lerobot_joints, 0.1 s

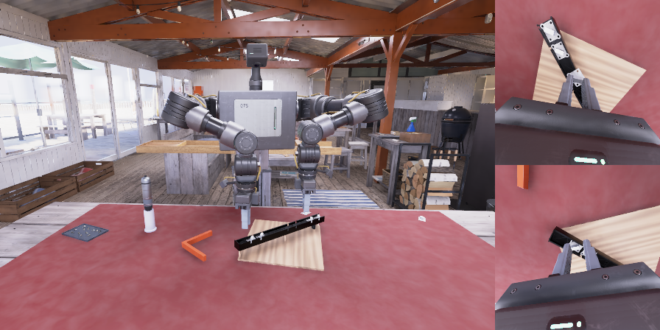R joints 94 11 -115 97 -65 1 104, 498 -96 106, 0 0 -100, -95 32 0, 23. L joints 96 18 -114 117 -68 -5 87, 430 139 124, 0 1 -100, 99 -16 0, 17. Torso joints 749. Base. Camera 1359 -188 527, -96 11 -24, 11 99 0
{"right_j1.pos": 94.3, "right_j2.pos": 10.7, "right_j3.pos": -115.5, "right_j4.pos": 96.9, "right_j5.pos": -65.0, "right_j6.pos": 1.3, "right_j7.pos": 104.3, "right_grip.pos": 21, "left_j1.pos": 95.9, "left_j2.pos": 18.5, "left_j3.pos": -113.8, "left_j4.pos": 117.4, "left_j5.pos": -68.3, "left_j6.pos": -5.0, "left_j7.pos": 87.3, "left_grip.pos": 16, "t1.pos": 749.2, "forward.pos": 0.0, "left.pos": 0.0, "turn_left.pos": 0.0}

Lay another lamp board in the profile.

{"right_j1.pos": 94.3, "right_j2.pos": 10.9, "right_j3.pos": -115.5, "right_j4.pos": 97.2, "right_j5.pos": -65.0, "right_j6.pos": 1.2, "right_j7.pos": 104.2, "right_grip.pos": 21, "left_j1.pos": 94.5, "left_j2.pos": 14.2, "left_j3.pos": -113.3, "left_j4.pos": 115.4, "left_j5.pos": -67.7, "left_j6.pos": -5.5, "left_j7.pos": 81.2, "left_grip.pos": 14, "t1.pos": 749.2, "forward.pos": 0.1, "left.pos": 0.1, "turn_left.pos": 0.0}
